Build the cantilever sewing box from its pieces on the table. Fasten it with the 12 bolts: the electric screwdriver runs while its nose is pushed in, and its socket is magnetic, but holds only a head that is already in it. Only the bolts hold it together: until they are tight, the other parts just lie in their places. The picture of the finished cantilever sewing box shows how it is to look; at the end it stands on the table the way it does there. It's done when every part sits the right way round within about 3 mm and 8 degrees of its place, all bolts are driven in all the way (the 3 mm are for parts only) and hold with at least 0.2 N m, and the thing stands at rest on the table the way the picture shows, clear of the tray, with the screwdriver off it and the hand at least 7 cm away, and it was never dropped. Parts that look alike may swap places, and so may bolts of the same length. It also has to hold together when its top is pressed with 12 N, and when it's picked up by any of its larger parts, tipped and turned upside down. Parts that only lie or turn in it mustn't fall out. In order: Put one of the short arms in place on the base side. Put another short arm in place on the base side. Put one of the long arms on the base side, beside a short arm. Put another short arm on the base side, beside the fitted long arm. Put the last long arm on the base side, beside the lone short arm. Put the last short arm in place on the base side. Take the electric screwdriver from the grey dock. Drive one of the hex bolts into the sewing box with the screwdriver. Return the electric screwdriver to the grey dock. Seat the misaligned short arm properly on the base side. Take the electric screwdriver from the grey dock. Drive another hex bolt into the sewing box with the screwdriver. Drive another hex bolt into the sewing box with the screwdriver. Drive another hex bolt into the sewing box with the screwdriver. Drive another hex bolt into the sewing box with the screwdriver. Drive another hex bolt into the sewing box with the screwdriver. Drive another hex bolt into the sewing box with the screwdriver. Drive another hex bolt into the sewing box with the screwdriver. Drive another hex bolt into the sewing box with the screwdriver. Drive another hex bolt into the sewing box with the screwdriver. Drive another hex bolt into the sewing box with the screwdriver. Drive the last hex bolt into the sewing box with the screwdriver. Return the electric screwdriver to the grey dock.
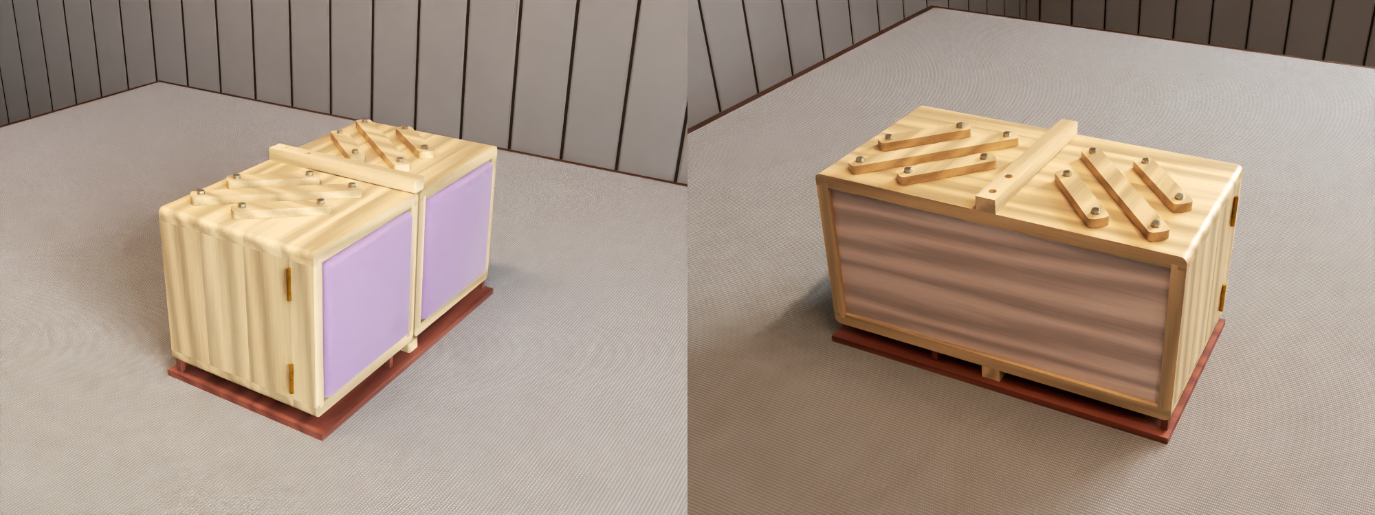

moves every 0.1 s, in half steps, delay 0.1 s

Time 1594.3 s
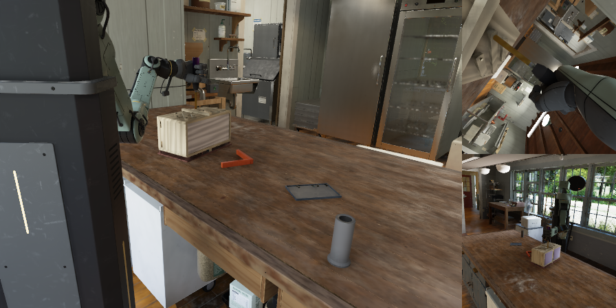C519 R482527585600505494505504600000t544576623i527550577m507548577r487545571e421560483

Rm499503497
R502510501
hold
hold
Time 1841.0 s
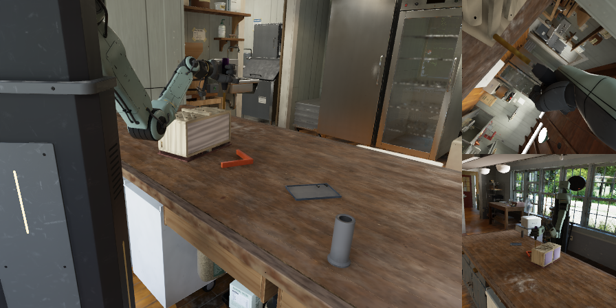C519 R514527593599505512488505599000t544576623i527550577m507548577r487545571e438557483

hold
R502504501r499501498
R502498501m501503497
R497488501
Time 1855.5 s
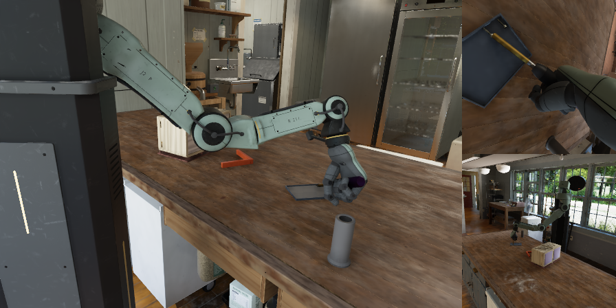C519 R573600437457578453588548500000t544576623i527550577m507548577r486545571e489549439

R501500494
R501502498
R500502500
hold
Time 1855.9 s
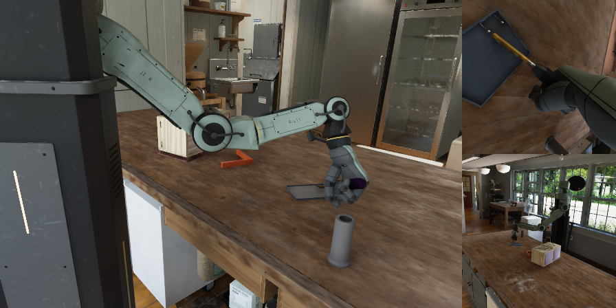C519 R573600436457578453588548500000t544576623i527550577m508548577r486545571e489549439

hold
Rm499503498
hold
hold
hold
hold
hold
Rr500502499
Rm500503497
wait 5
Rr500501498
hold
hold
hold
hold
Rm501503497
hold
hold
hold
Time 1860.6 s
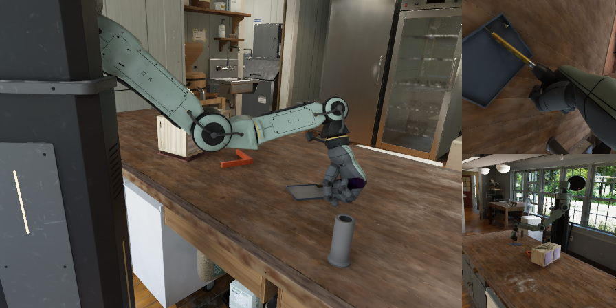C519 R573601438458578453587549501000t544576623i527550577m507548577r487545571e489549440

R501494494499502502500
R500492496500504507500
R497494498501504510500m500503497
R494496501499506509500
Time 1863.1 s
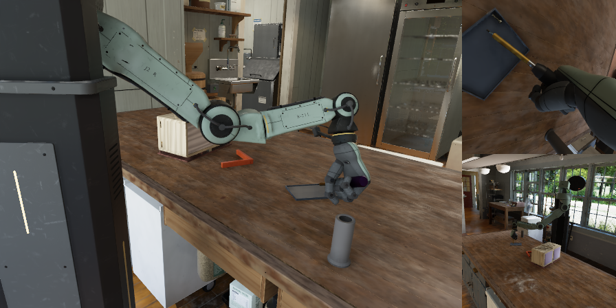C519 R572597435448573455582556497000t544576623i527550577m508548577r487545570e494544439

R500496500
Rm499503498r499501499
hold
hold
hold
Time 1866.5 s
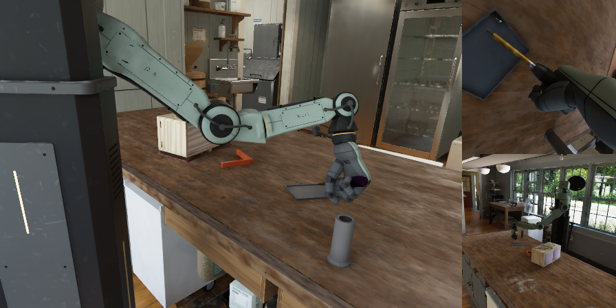C519 R572597435448573455582556497000t544576623i527550577m508548577r486545571e494544439

Rm500503497
hold
Rm499503497
Ri501507494
hold
Rr499501499
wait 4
Rm500504498
hold
hold
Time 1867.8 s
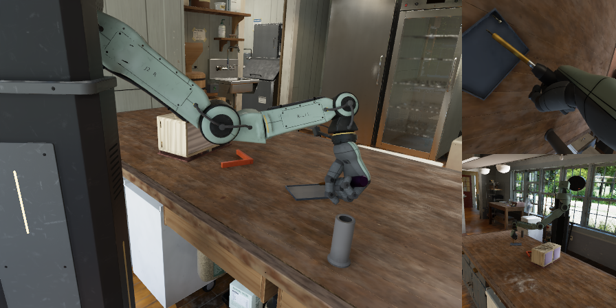C519 R572597435448573455582556497000t544576623i527550577m507548577r486545571e494544439

R499492506501496498500
R499482513500492496500r500501498
R499464528500484493500
R499448544499476490500m500503497
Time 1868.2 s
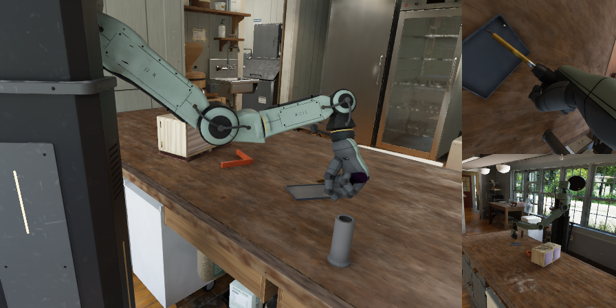C519 R572594437452574453584555501000t544576623i527550577m507549578r486545571e493545440

R496438556499470487500
R493434560498468485500
R491436563497468486500
R490438565497468486500
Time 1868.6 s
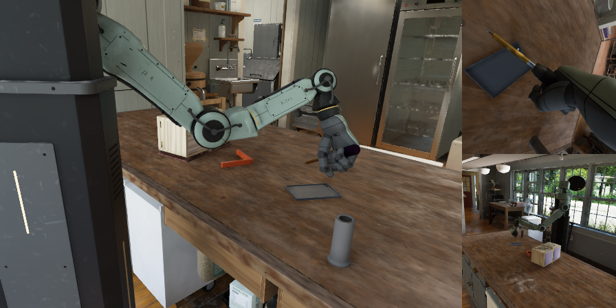C519 R572581449472577442587546520000t544576623i527550577m507548577r486545571e488549445

R492440566497470486500
R491442567497470486500
R489442571497468486500
R487442574497468486500
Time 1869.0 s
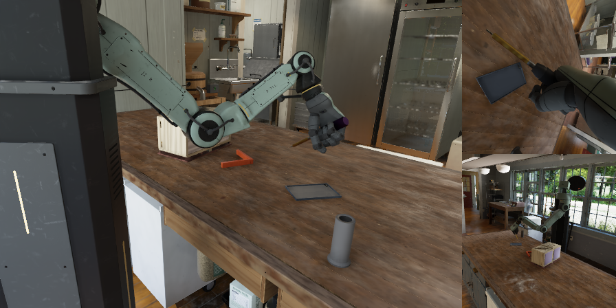C519 R571567464496577436584537540000t544576623i527550577m507548577r486545571e483550452

R485442578498470485500
R479442579498470485500r501502498
R476444580498470485500
R475446581498470485500i501507494
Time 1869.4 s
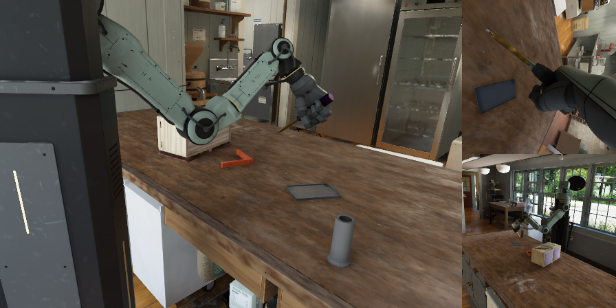C519 R568555481521574436576529558000t544576623i527550577m507548577r487545571e479551459

R475450581496470483500
R474452580497470482500
R469452580499472483500r499501498
R466452580498472485500
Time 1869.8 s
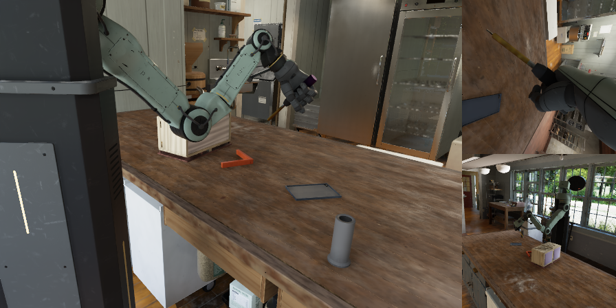C519 R564543500545568442564522574000t544576623i527550577m507548577r487545571e473551467

R464456581497472482500
R462460580497474482500r500501499
R456464578499474483500m501503497
R453464579499472483500
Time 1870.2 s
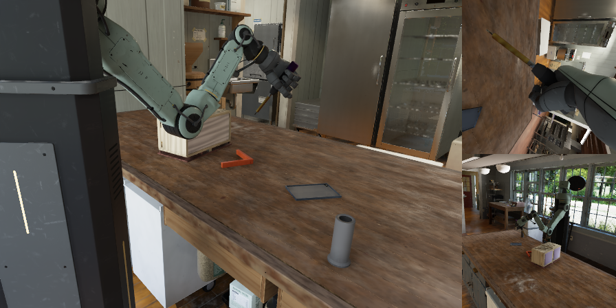C519 R557533519565558451549516585000t544576623i527550577m507548577r487545571e467551474

R450466580497472482500
R449466579500474481500m500503497
R447466578500476481500
R445466577500476481500
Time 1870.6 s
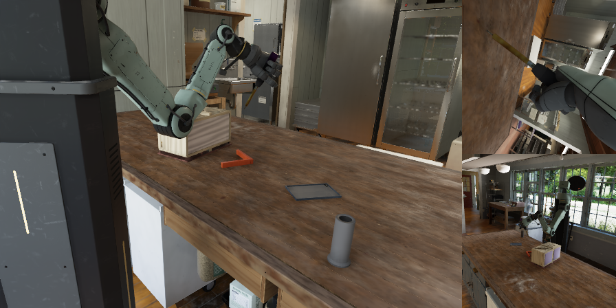C519 R546525537581547466533512594000t544576623i527550577m508548577r487545571e459552478

R441470576501474479500
R439474575501476479500m499503498
R437476574499476478500
R434480572499476478500i501506493
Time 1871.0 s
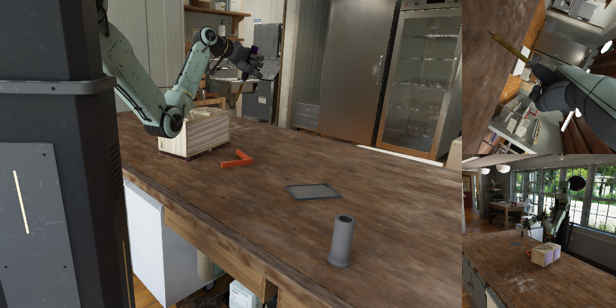C519 R533518555593532481517508598000t544576623i527550577m507548577r487545571e450554482

R433486569501476479500
R435486570501476479500
R433492569504478479500
R430502567504478479500
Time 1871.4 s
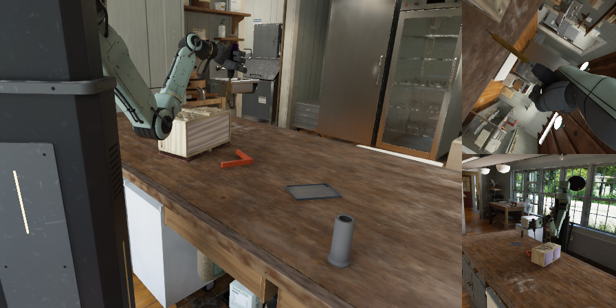C519 R519514572599516498501507600000t544576623i527550577m507548577r487545571e442556483

R439512556503482480500r499501499
R454520540502486485500
R475526522503490492500
R491524506501496498500
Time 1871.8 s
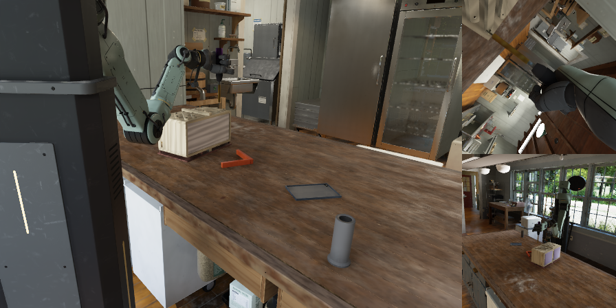C519 R507517584599502510490506599000t544576623i527550577m507548577r486545571e435559481

R501516498r500501499
R501506498i500507494
hold
R500498500500500504500m500503499
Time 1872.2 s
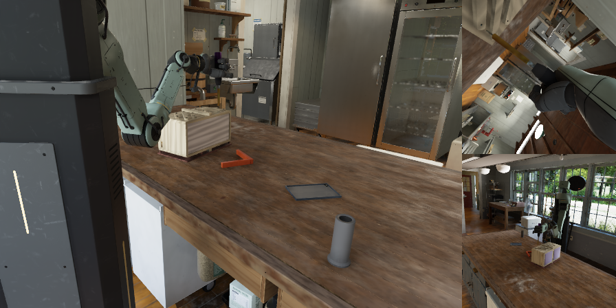C519 R506521584599501511489506599000t544576623i527550577m507548577r486545571e434561479

hold
Rr501501499
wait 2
Rm501502498
hold
Rr500500499
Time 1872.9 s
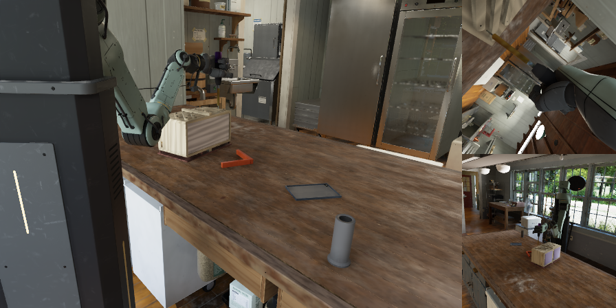C519 R506520584599503511489506599000t544576623i527550577m507549577r487546571e434561479

Ri501507494
hold
hold
Rm499502498r499501499
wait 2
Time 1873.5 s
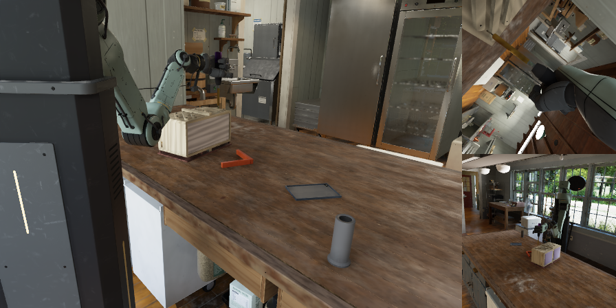C519 R506520584599503511489506599000t544576623i527550577m507548577r487545571e434561479

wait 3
Rm500502499
R499500497
R500504496498500503500
R500506496
Ri501506494r501500499
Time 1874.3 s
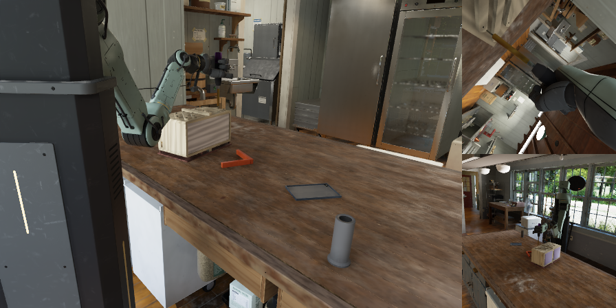C519 R507521584599504511489507599000t544576623i527550577m507548577r486545571e434561479

hold
hold
Rr500501499
hold
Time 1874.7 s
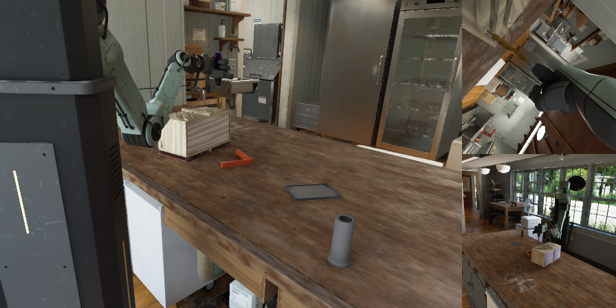C519 R507522584599504511489507599000t544576623i527550577m507548577r487545571e434561479

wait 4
Rm500502498r499501499
hold
R497500501
hold
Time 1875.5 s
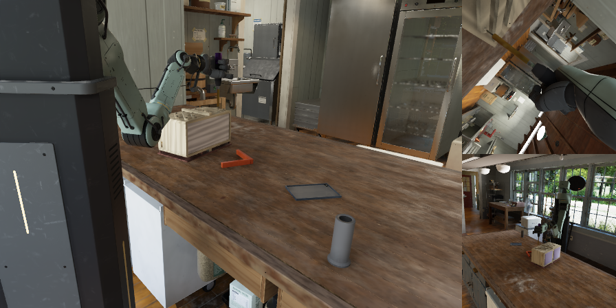C519 R507522584599504511489507599000t544576623i527550577m507548577r486545571e434561479

hold
hold
hold
Rr500501499
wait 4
Ri500507494
hold
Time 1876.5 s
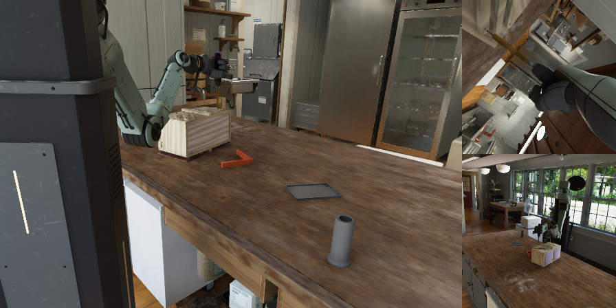C519 R506522584599504511489507599000t544576623i527550577m507548577r486545571e434561479

hold
hold
R499500497r501501499
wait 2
Rm500503499
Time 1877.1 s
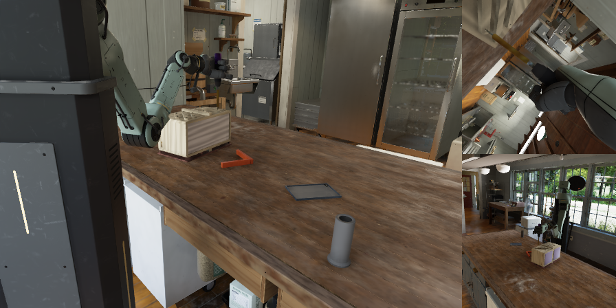C519 R506522584599504511489507599000t544576623i527550577m507548577r487545571e434561479

R500498500
Rr499501499
hold
Ri501506493
Rm500502498
Rr500500499
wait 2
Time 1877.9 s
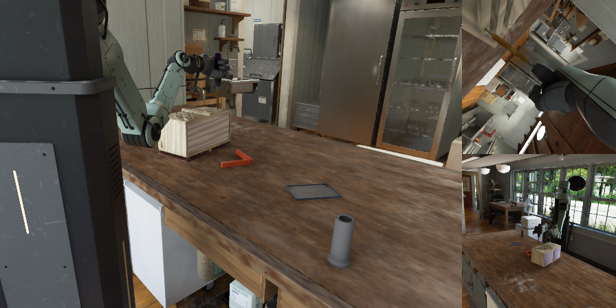C519 R506522584599504511489507599000t544576623i527550577m507548577r486545571e434561479

hold
R500500500
R500506500
R499508497e500512500
R499504497
R500500500
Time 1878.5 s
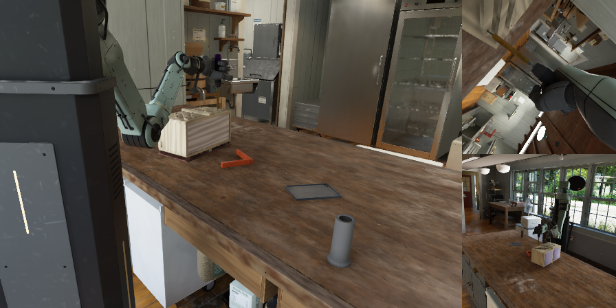C519 R506523584599504511489507599000t544576623i527550577m507548577r487545571e434562478

Ri501507494
hold
hold
hold
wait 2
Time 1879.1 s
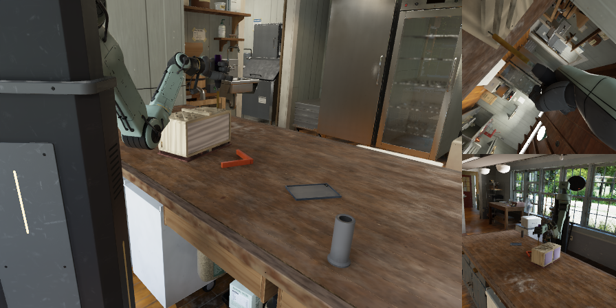C519 R506523584599504511489507599000t544576623i527550577m507548577r487545570e434563479

Rr500501498
hold
hold
Ri500507494
Rr500501499
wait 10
Ri501506494r500501499
hold
hold
hold
hold
R500500500
R500502500499498502500
R500504500
R500506500
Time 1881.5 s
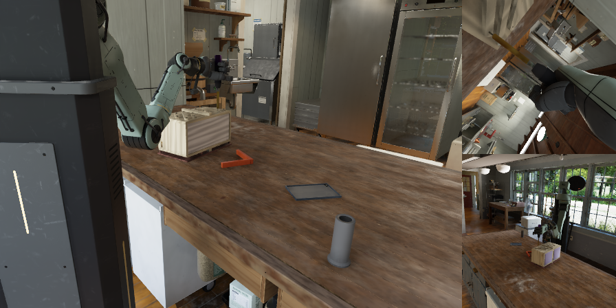C519 R506524584599504512488507599000t544576623i527550577m507548577r487545571e434563478

R503506499
R503506499
R503506499
R503510499
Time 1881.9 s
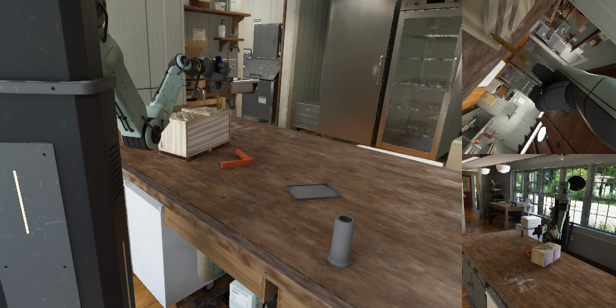C519 R507525584599504512488507599000t544576623i527550577m507548577r487545571e434563478

hold
R502510501
R503510499
hold
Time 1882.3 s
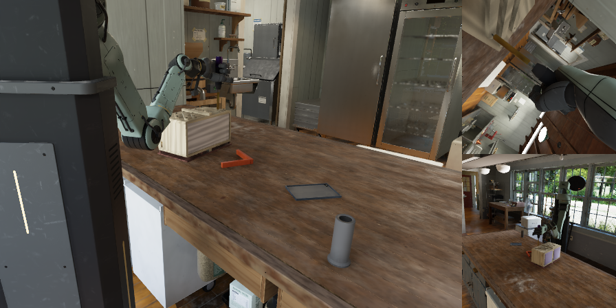C519 R507526584599505512488506599000t544576623i527550577m507548577r487545571e434563478

R500510500
Rr500501500
hold
R502510501
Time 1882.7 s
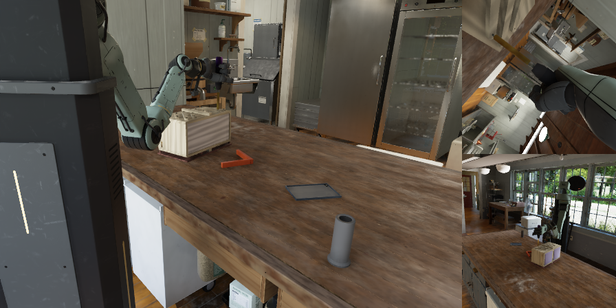C519 R507526584599506512488506599000t544576623i527550577m507548577r487545571e435563478

Rr500501499
R500510500
hold
hold
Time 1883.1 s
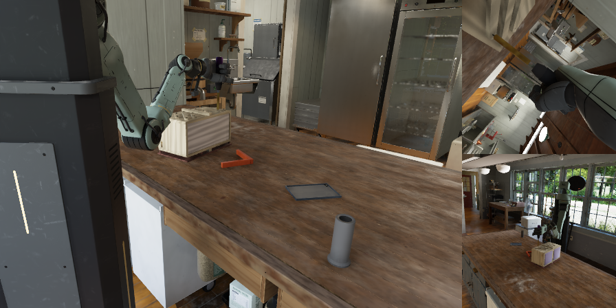C519 R507526584599506512488506599000t544576623i527550577m507548577r487545571e435563478

hold
hold
hold
hold
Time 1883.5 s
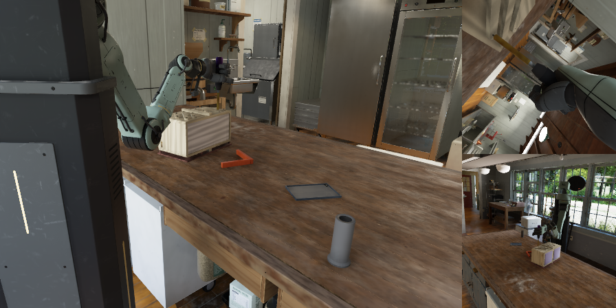C519 R507526584599506512488506599000t544576623i527550577m507548577r487545571e435563478

R502510501r500500498
hold
R500510500
hold
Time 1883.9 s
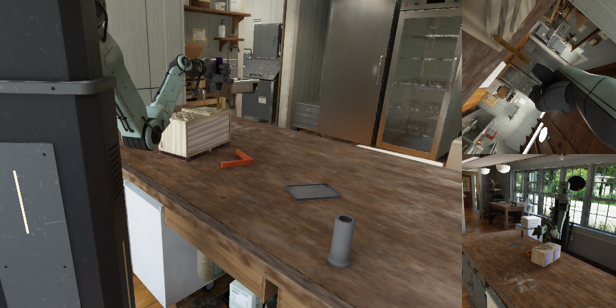C519 R507526584599506512488506599000t544576623i527550577m507548577r487545571e435563478

hold
R502510501r500501499
hold
hold
